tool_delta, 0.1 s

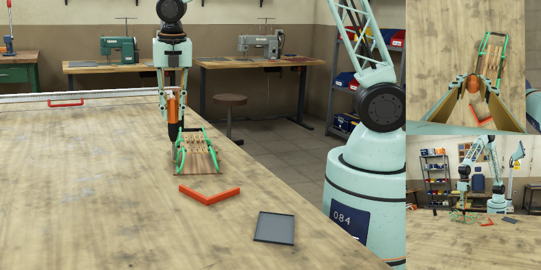R -97 345 1353, -1 99 12, 99 -1 15, 33. Base. Camera 547, 0 30 95, 100 -1 0

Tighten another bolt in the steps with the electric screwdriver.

R500500502500501500468
